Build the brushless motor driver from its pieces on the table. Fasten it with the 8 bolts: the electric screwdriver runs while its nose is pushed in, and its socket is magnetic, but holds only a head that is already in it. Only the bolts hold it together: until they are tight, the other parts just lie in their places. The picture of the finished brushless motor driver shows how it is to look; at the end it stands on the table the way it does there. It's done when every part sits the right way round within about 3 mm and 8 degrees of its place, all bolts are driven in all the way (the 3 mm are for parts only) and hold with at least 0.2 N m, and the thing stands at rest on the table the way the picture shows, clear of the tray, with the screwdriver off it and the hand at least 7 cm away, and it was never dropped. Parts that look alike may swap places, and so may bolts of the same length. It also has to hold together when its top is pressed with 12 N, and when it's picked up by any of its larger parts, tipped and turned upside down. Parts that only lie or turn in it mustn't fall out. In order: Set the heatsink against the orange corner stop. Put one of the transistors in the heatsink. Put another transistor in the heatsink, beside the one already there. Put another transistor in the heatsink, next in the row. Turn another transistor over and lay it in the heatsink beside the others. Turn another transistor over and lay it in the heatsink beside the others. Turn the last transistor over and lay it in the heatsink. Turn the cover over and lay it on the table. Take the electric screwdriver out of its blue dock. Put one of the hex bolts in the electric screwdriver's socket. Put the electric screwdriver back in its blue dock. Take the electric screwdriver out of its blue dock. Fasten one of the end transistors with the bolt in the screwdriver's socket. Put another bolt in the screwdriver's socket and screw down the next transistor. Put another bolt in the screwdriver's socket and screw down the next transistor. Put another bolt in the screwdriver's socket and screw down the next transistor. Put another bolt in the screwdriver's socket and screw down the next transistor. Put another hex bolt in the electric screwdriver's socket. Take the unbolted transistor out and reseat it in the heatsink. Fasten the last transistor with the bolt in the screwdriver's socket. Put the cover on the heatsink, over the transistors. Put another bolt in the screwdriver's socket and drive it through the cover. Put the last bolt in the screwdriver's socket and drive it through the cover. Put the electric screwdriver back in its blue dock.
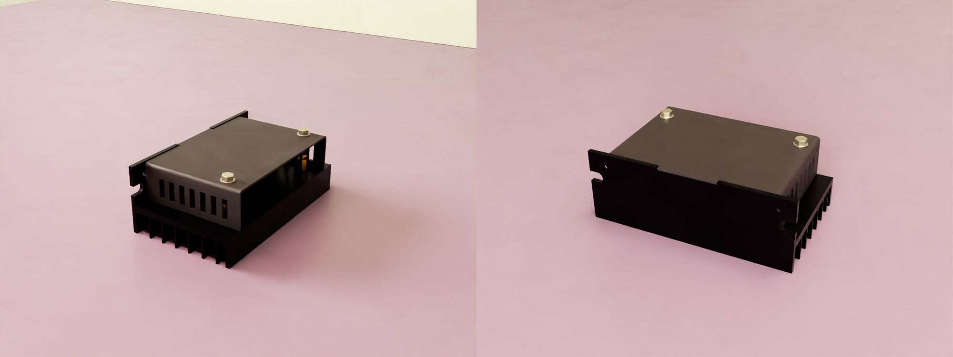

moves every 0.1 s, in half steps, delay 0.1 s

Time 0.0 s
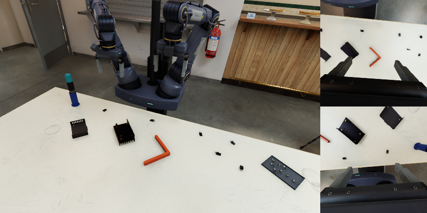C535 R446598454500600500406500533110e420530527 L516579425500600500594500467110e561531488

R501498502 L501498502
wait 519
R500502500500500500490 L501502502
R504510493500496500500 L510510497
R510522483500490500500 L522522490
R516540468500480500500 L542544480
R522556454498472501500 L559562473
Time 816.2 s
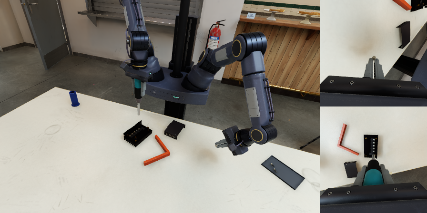C535 R484606423499600498413500550033e466504488 L577650391463580547460440569003e583541409

L383490506475542542500
L386490507475540542500
L384490508473540543500
L386492507471540544500
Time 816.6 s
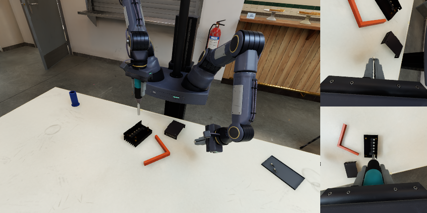C535 R484606423499600498413500550033e466504488 L550648393453574547507450586003e581540410

L384492508469540544500
L382492510468538542500
R505498496 L387492513468536540500
R515498485 L394492515466534541500
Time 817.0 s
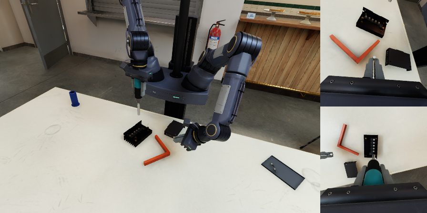C535 R484606423499600498413500550033e466504488 L525647394444569546545478587003e579542408

R530498467500498500500 L406492520474526532500
R547498445 L423494528486512516500
R558498432498496501500 L438496532
R559498429 L458498527
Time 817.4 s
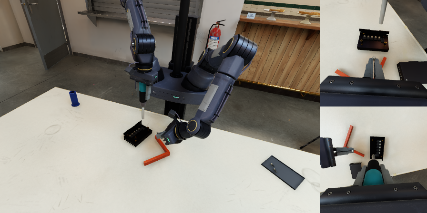C535 R491606414499600499413500549033e469506481 L506646399439565545560501580003e575545407

R554498439 L476498517
R538498458499498498500 L490498509
R521496478
R506496492
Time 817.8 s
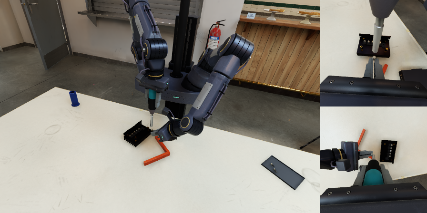C535 R500606404499600498412500547033e476511470 L502646401438565545559501580003e572545407

hold
hold
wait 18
R501502504
R501508504500502500500
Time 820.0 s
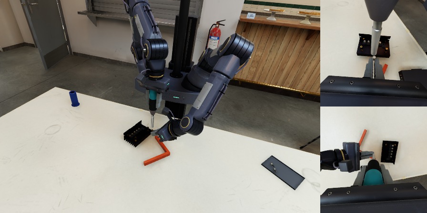C535 R501606402499600498412500547033e477512469 L502646402438565545559500581003e572545407

R502514506
R502516506500504500500
R499512504
R501506502
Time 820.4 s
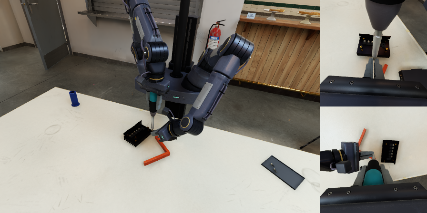C535 R501609403499600498413500549033e477512468 L502646402438565545559500581003e572545407

hold
R501498504
hold
hold
